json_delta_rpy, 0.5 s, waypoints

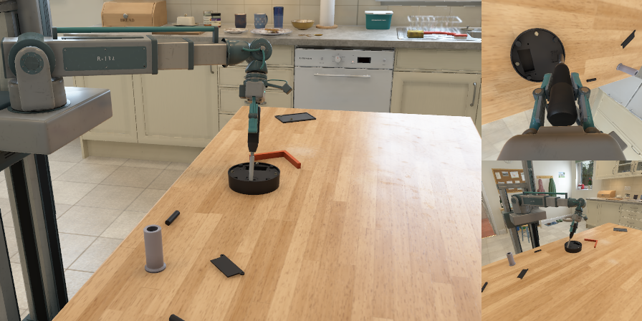R 583 242 179, 4 -43 -90, 9 -90 43, 33. Base. Camera 945 -1278 674, -24 90 -36, 97 25 -2

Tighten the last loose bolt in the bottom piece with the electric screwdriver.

{"arm": {"position": {"x": 0.1, "y": -1.2, "z": 9.1}, "rotation": {"roll": -0.4, "pitch": -0.3, "yaw": 0.1}, "grip": 0.01}, "base": {"forward": 0.0, "left": 0.2, "turn_left": 0.0}}
